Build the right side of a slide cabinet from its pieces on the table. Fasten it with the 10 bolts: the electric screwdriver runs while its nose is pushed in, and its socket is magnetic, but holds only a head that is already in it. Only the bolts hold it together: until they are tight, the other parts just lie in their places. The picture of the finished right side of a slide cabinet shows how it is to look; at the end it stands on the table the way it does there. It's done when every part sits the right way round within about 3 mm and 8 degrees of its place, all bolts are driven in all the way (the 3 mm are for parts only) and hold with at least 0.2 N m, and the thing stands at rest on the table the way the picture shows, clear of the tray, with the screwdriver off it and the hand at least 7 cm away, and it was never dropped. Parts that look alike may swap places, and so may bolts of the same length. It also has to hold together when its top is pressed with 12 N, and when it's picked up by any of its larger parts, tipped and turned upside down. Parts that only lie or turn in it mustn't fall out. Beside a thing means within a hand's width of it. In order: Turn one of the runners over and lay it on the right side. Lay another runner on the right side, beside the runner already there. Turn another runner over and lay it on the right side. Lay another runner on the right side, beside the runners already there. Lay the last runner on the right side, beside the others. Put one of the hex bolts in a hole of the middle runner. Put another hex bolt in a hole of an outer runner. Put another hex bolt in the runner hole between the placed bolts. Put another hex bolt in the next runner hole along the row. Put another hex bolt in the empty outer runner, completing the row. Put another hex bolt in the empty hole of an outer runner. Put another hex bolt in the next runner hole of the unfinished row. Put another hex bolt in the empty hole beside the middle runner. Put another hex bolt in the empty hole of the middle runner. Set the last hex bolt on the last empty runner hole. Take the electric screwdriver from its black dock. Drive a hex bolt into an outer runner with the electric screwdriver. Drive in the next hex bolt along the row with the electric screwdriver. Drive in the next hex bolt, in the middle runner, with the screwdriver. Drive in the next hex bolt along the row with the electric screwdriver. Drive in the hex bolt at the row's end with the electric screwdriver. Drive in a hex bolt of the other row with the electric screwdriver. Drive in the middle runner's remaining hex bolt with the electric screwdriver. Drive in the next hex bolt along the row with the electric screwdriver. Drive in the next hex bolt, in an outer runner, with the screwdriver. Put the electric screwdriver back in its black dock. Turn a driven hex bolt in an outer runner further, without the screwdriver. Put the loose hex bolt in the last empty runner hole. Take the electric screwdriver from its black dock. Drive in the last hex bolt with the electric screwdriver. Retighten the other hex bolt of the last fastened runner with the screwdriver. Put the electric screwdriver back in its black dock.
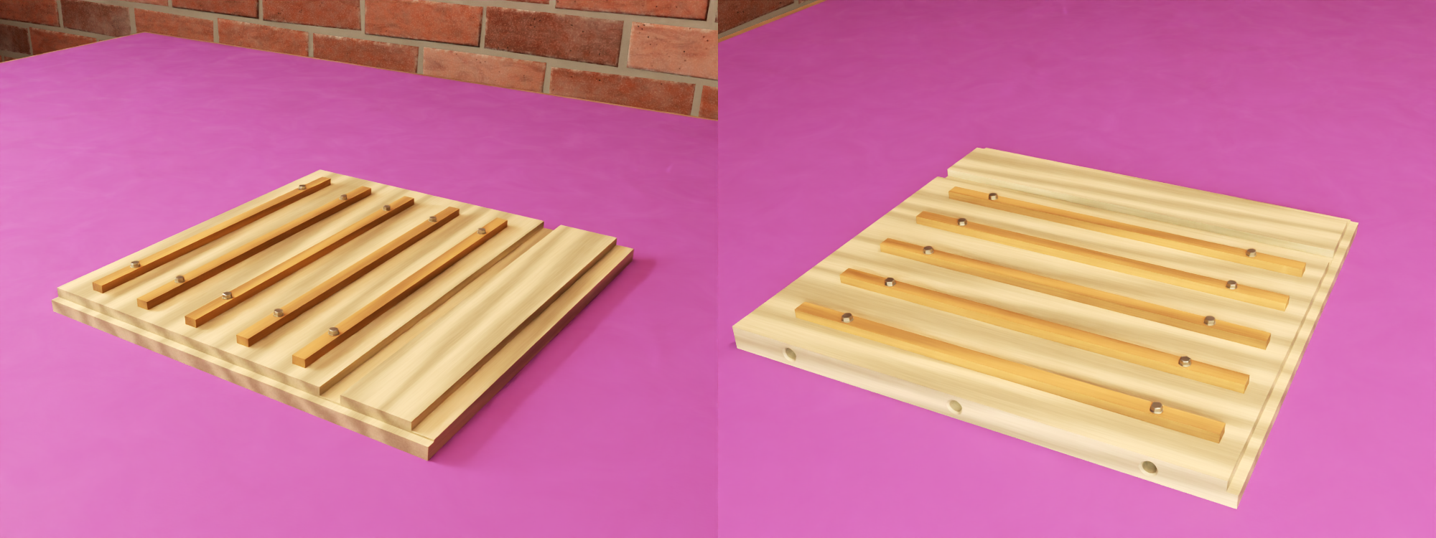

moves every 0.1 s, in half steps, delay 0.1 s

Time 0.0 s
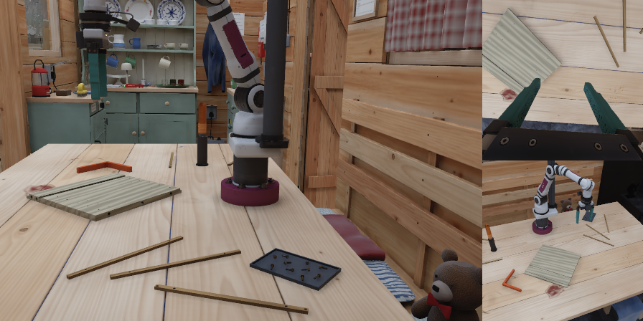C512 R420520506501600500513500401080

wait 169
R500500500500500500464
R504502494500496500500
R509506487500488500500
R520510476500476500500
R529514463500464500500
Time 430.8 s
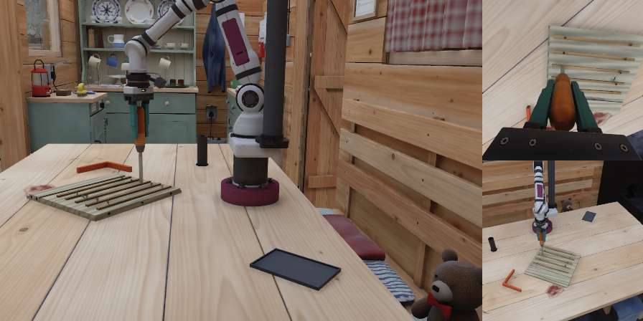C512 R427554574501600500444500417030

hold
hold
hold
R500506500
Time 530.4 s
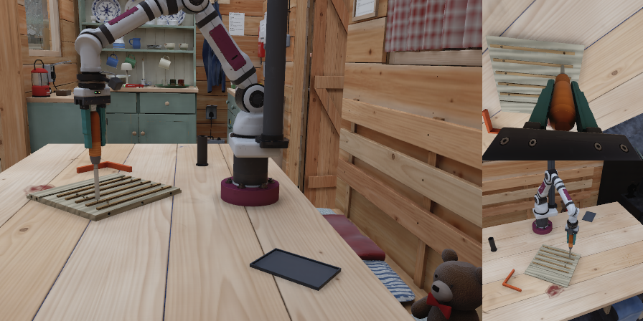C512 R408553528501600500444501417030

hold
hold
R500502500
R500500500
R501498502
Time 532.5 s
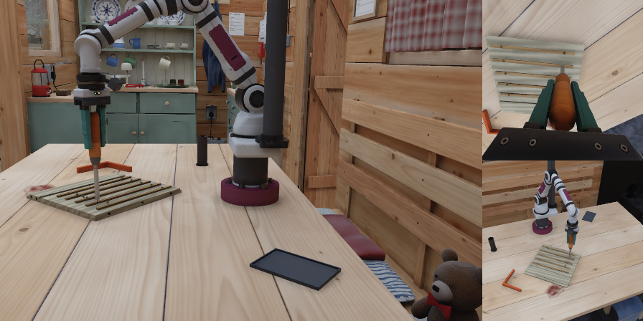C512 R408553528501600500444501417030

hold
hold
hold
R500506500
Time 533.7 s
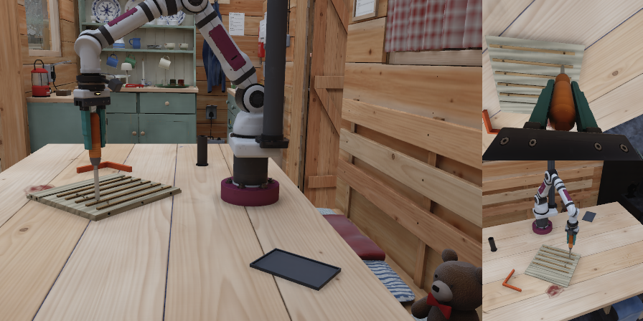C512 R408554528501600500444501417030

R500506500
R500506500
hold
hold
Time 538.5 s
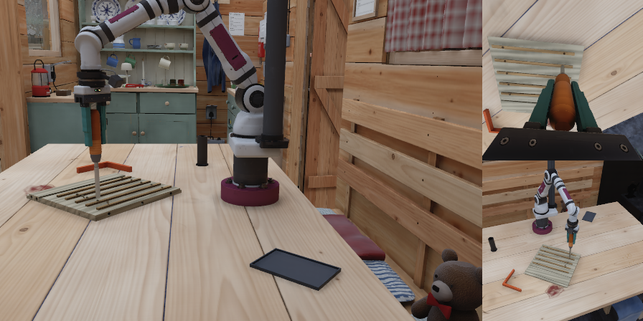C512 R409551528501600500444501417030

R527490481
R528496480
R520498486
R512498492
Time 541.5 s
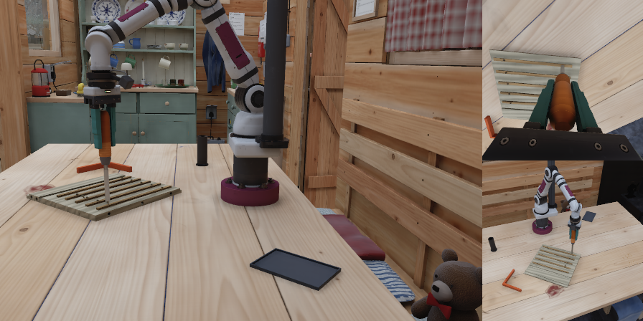C512 R417552522502600500444501417030

R500502500
R500504500
hold
R500502500
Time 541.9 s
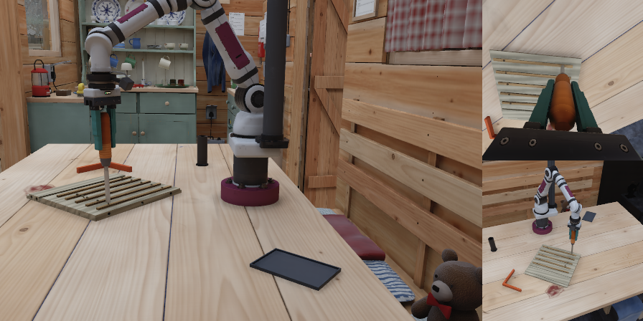C512 R417553522502600500444501417030

R500502500
R501504502
R501506502
R500506500
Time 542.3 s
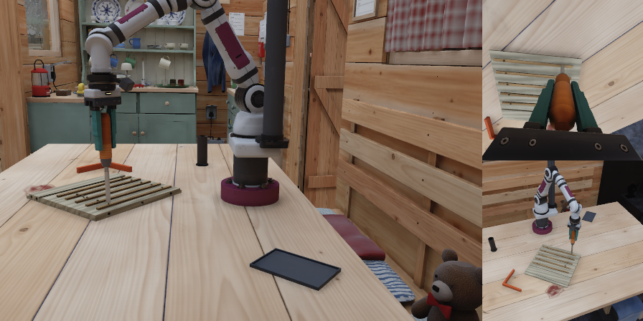C512 R417553522502600500444501417030

hold
R503504501
R503502501
R503500501
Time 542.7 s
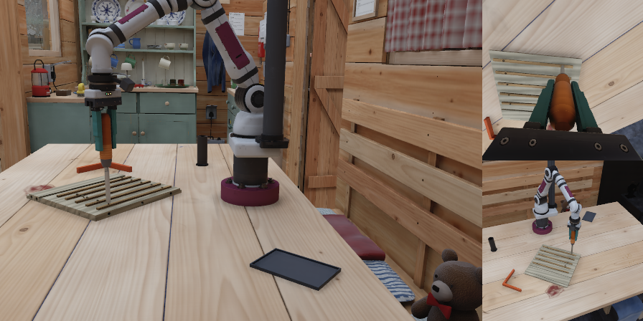C512 R417553522501600500444500417030

R500498500
hold
hold
hold
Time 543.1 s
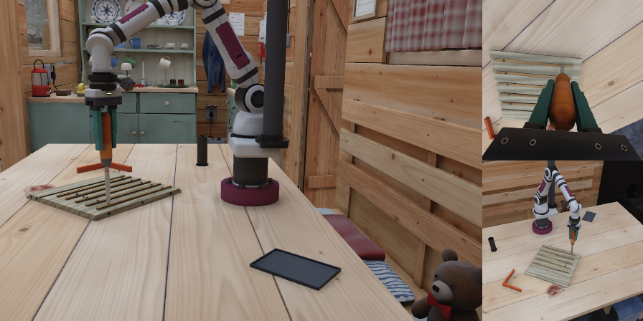C512 R417553522501600500444501417030

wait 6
R500502500
R500504500
R500506500
R500508500
hold
R500506500
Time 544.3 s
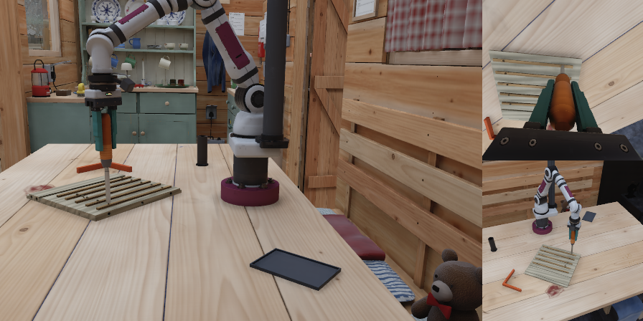C512 R417553522501600500444501417030

hold
R500506500
hold
R502508499
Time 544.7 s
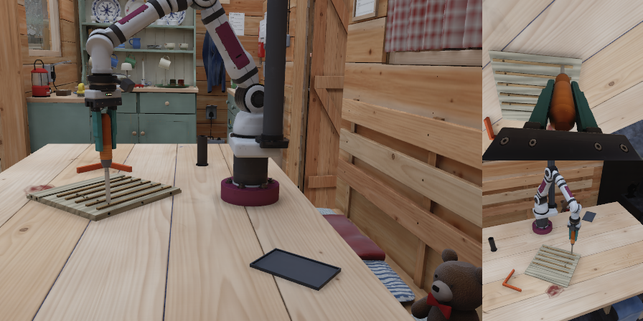C512 R417553522502600500444501417030

hold
hold
hold
hold
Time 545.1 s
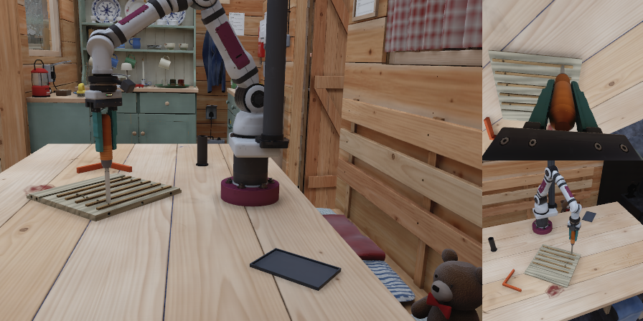C512 R417554522501600500444501417030

hold
R500506500
hold
hold
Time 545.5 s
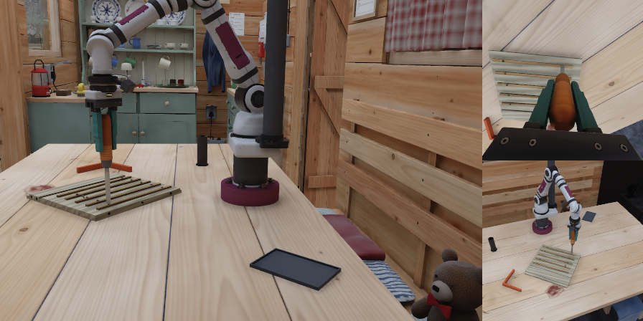C512 R417554522501600500444501417030

hold
hold
R500506500
hold
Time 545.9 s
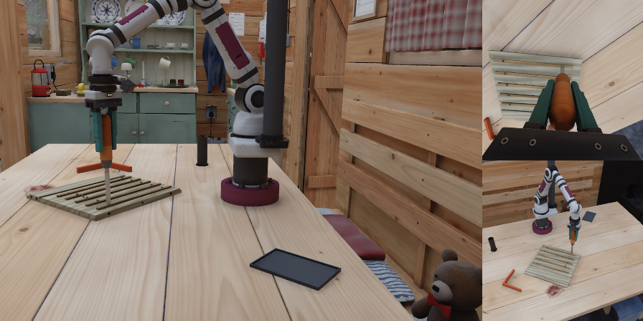C512 R417554522501600500444501417030

R500506500
hold
hold
R500506500
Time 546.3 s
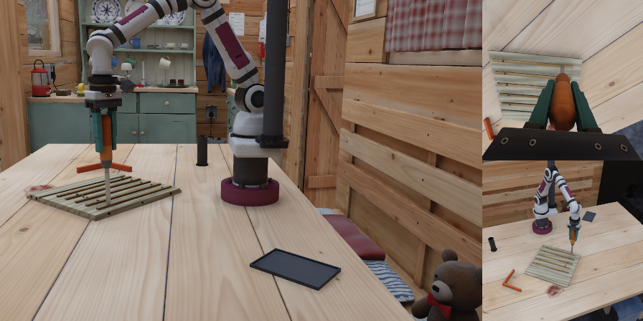C512 R417554522501600500444501417030

hold
R500506500
hold
R500506500
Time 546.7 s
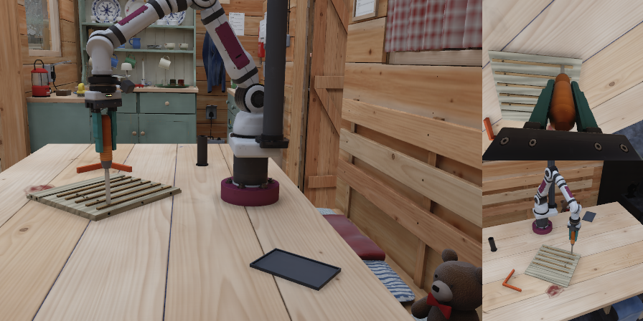C512 R417554522501600500444501417030

hold
hold
hold
R500506500
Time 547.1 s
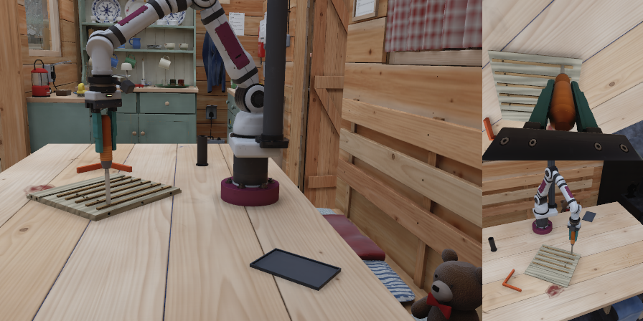C512 R417554522502600500444501417030

hold
hold
hold
hold
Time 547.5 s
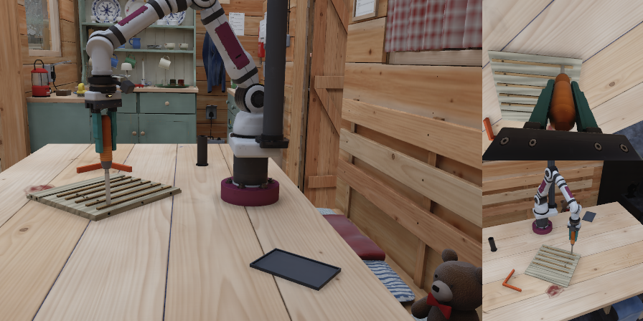C512 R417554522502600500444501417030

hold
R500506500
hold
hold
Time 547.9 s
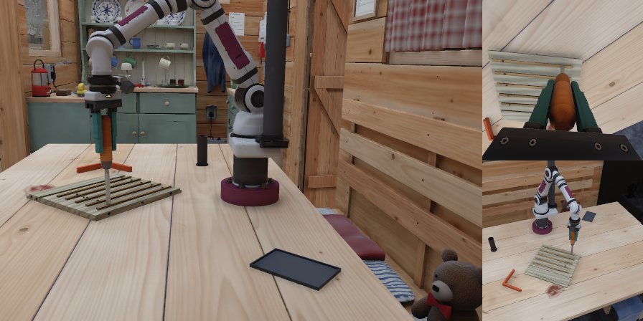C512 R417554522502600500444501417030

hold
R502506499
hold
R500506500
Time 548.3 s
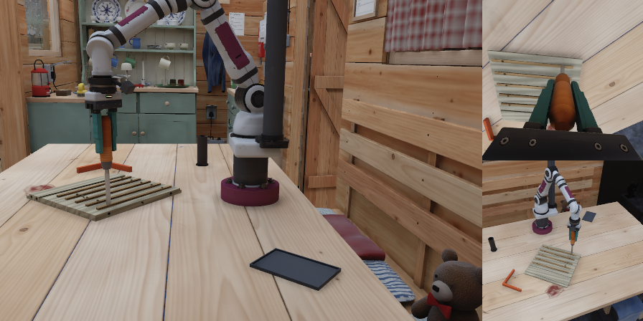C512 R417555522501600500444501417030

hold
hold
hold
hold
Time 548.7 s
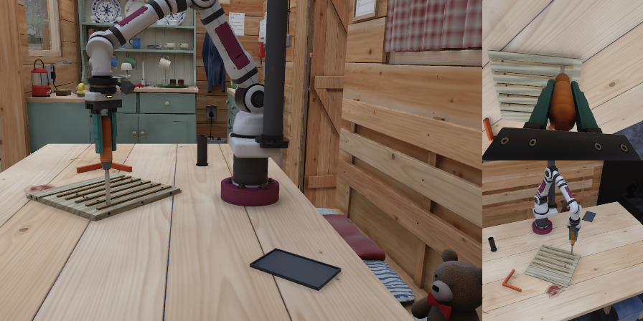C512 R417555522502600500444501417030

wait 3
R500504500
R501500502
R501496502
R501496502
R500496500
R500494500
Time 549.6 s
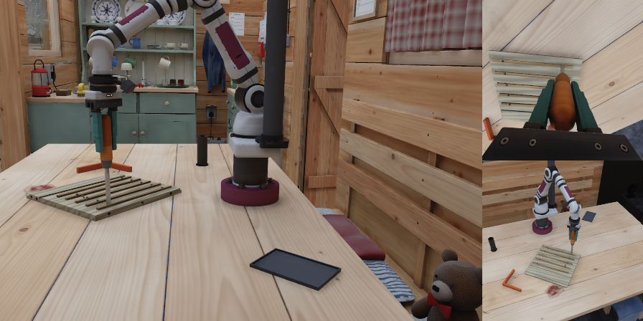C512 R417554522501600500444500417030

R500492500
hold
R500492500
R500490500
